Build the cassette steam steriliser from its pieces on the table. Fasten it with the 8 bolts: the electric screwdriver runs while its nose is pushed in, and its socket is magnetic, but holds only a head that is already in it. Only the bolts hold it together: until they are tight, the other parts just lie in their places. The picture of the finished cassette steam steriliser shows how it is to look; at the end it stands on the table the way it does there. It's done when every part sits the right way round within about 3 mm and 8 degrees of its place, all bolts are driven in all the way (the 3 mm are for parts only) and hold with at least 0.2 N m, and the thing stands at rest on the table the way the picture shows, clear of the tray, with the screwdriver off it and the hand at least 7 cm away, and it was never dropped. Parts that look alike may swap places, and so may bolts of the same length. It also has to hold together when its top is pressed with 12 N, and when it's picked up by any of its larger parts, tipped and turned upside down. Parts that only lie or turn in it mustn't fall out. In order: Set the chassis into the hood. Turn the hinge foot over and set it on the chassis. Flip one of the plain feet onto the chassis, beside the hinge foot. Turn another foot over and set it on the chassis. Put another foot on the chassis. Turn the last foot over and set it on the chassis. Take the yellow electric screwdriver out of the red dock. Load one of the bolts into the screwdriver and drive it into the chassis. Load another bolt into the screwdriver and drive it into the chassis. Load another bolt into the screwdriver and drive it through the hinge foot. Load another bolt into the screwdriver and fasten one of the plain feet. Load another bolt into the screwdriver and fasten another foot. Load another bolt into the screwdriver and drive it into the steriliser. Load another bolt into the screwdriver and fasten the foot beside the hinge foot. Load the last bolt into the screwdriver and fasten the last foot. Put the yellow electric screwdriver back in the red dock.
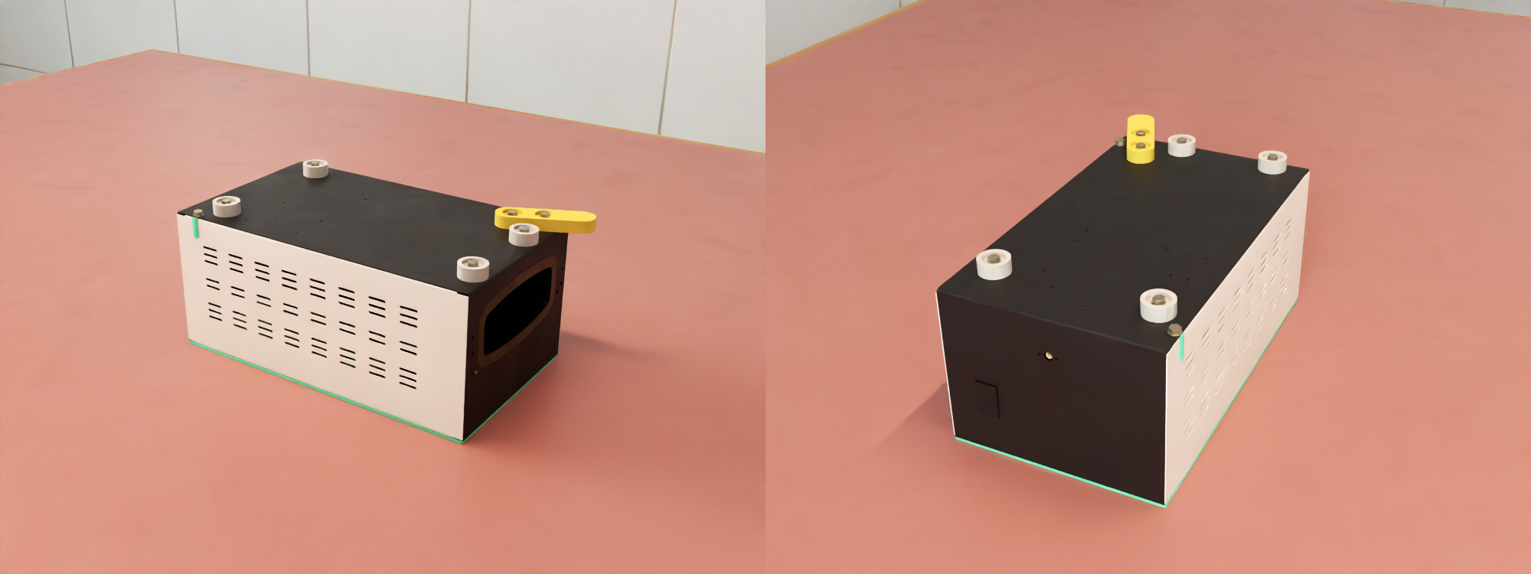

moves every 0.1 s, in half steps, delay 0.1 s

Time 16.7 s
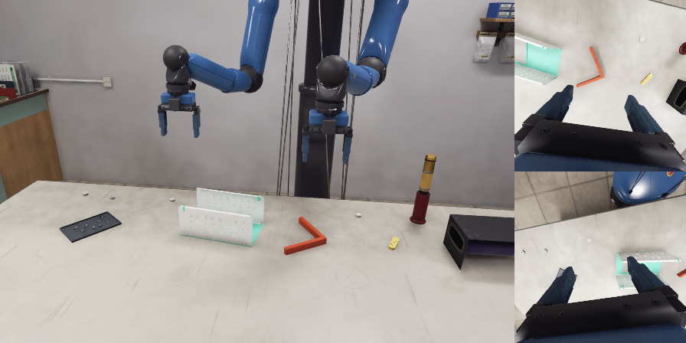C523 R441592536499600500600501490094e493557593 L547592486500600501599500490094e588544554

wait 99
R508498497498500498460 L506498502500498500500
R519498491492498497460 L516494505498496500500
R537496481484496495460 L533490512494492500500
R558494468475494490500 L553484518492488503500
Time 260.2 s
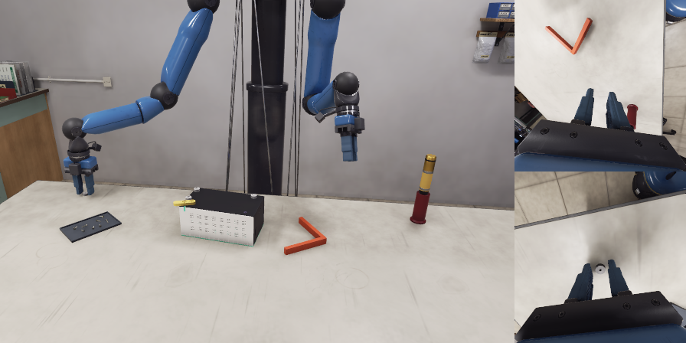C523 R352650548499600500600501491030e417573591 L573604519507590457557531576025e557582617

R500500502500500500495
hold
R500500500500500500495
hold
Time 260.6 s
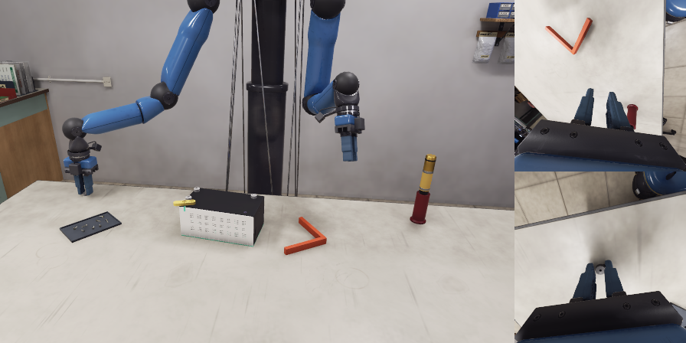C523 R352650548499600500600501491020e417573591 L573604519507590457557531576025e557582617

R500498500500500500495
hold
R500500500500500500495
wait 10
R500494500 L492500499500504502503
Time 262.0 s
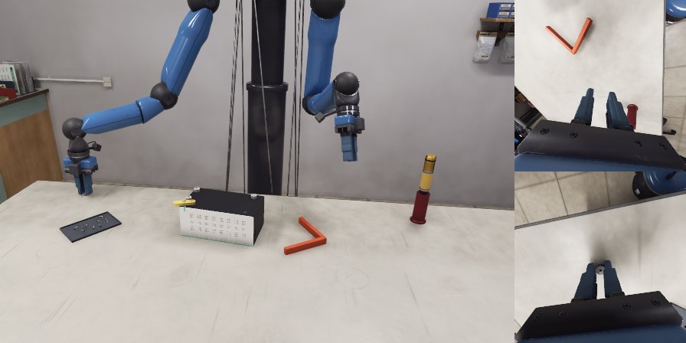C523 R352650548499600500600501491017e417573591 L573604519507590457557531576025e557582617

R502486500 L480502497499512508500
R512476497496504500500 L458504497497524516500
R526468494492510499500 L433508495498538526500
R545464487486518495500 L413508492496550534503
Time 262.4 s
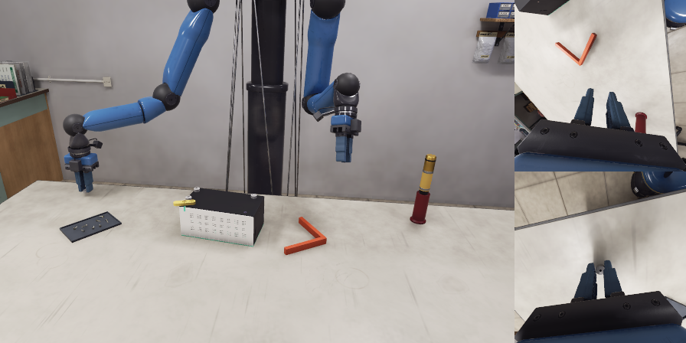C523 R353646547499600498599501488017e418574592 L565605518493590456564538567028e557582617

R567466479477526492500 L397508493493558541495
R586470472471534488500 L391506493491560545500
R598474467469538482500 L391504495489560549500
R602476467472538476500 L394502499488558553505
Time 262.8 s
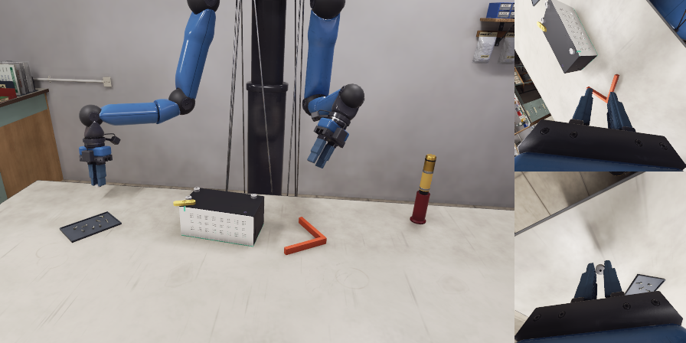C523 R369639542503598479594490467017e430579599 L543606516448578465570562534028e557583614

R606478471476536472500 L398500501490552557500
R606476473478532465500 L400496501492548561500
R603476475481530461500 L404492501494544563500
R603476475485528457500 L412492502496538562500
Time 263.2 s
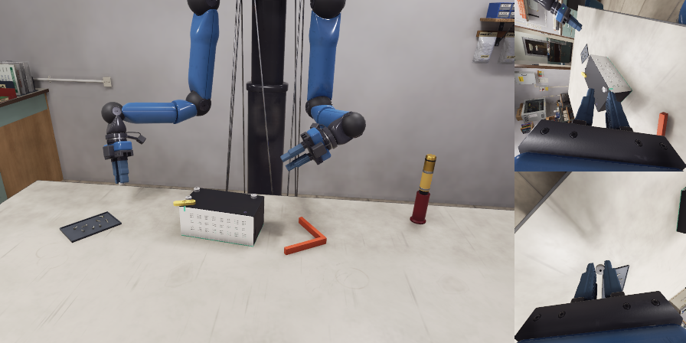C523 R392633536517590460577463448017e444583608 L520606517411544488544590505023e559583604

R604474473489526455500 L424492501500532558500
R608474472493524450500 L440492500501524548500
R610472474496520448500 L458494501502514534500
R611470476500516446500 L476498502503506520500
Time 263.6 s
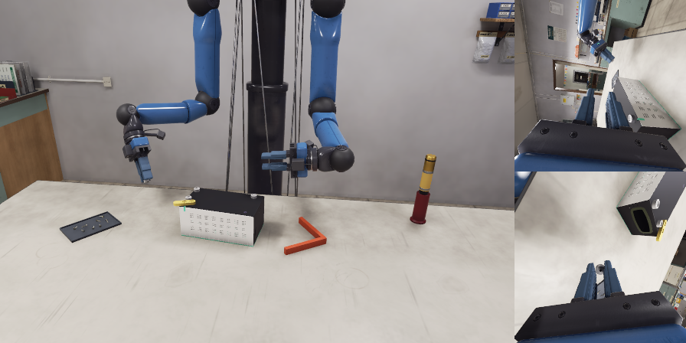C523 R416628530537577449548437439017e452583614 L505604517400505508505600499023e560582591

R611468478506512443500 L492500501501502508500
R609470478510508443500
R605470479514506443500
R605468481520502442500 L500500500
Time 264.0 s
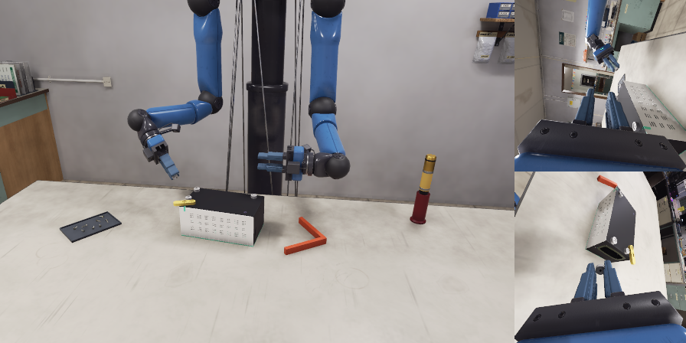C523 R440621525561560448513428432017e454583617 L503604517401499510499600500023e560582588

R605466481524498444500
R605466483530494444500
R607470487534490444500
R607472487538486445500
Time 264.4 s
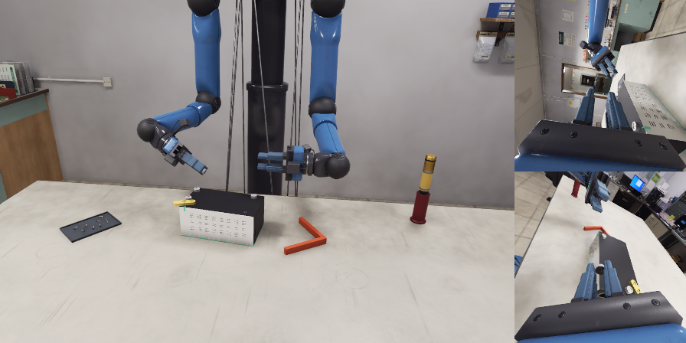C523 R464614521584538460487444418017e453583615 L503604517401499510499600500023e560582588

R605470487545482449500
R599470485547482453500
R589472486545482459500
R571476489538484467500
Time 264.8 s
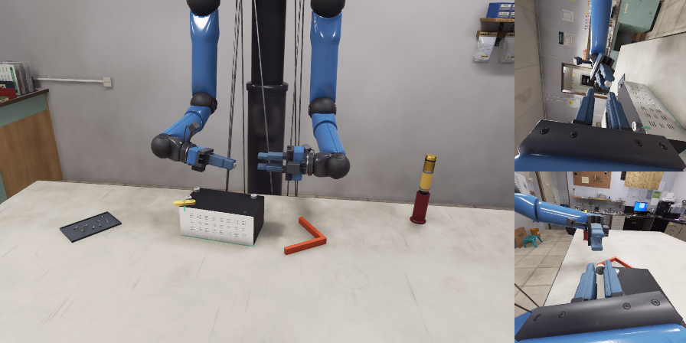C523 R487608518597513480483480403017e450583606 L503604517401499510499600500023e560582588

R550484493528488476500
R528492494517494487500
R510496497
R502500500502500498500
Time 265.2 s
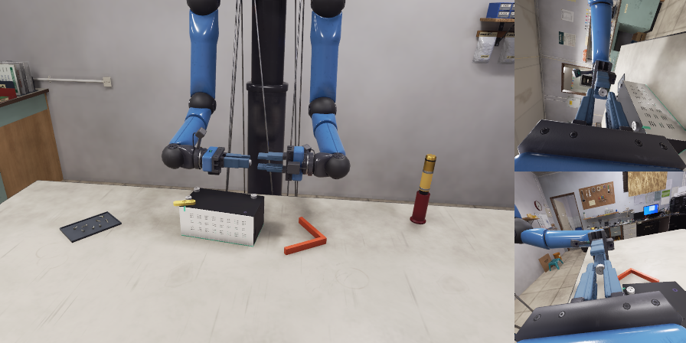C523 R496605517599501489489500401017e450582599 L503604517401499510499600500023e560582588

hold
hold
hold
hold
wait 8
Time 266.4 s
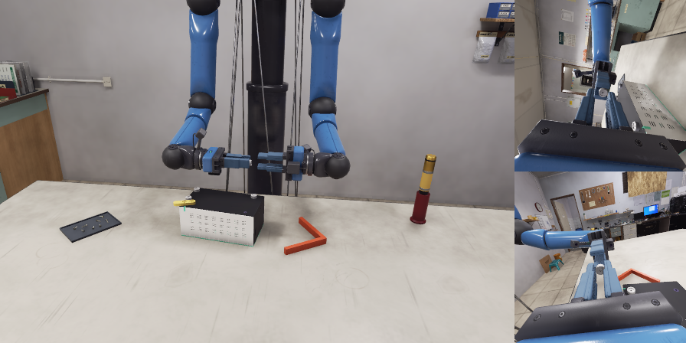C523 R496605517599500489489501401017e450582598 L503604517401499510499600500023e560582588

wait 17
L498500500
L490504499
L482508497
L478508498
L478504498
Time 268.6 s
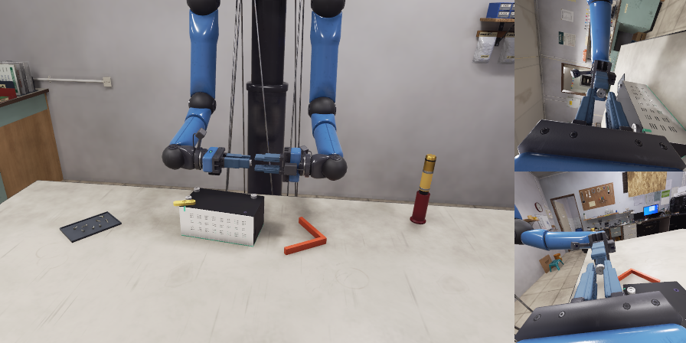C523 R496605517599500489489501401017e450582598 L500606516401499510499600500023e559582587

L486502499
L496500500
hold
hold
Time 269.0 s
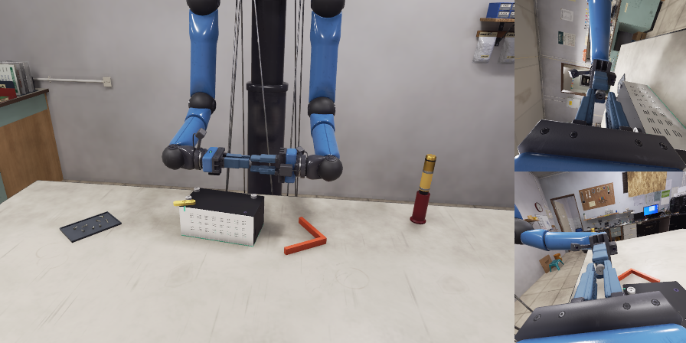C523 R496605517599500489489501401017e450582598 L498606516401499510499600500023e559581586

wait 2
L496500504
hold
L496500502
L496498500
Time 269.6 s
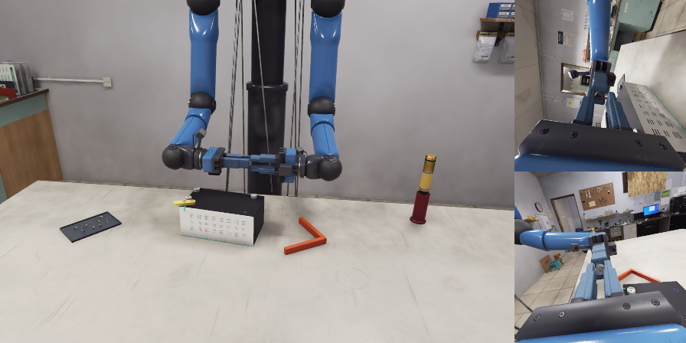C523 R496605517599500489489501401017e450582598 L497606517401499510499600500023e559582587

L496498500
L496500500
L494500500
hold
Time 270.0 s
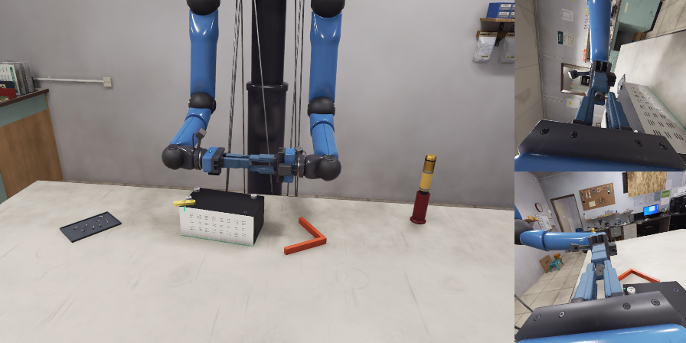C523 R496605517599500489489501401017e450582598 L497606517401499510499600500023e559582587

L494498502
L492498503
R500500500 L500500500
hold
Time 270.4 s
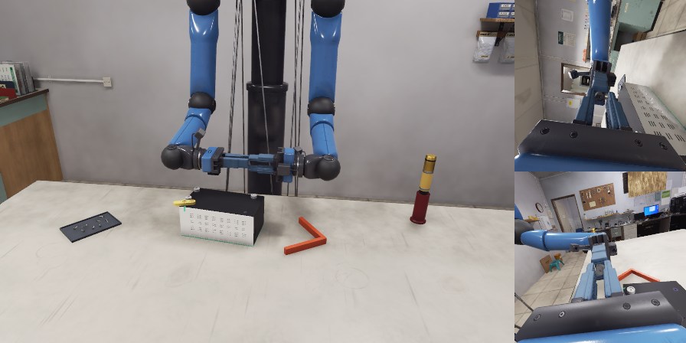C523 R496605517599500489489501401017e449582598 L496606517401499510499600500023e558582587

hold
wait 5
L502498500
hold
L500500500
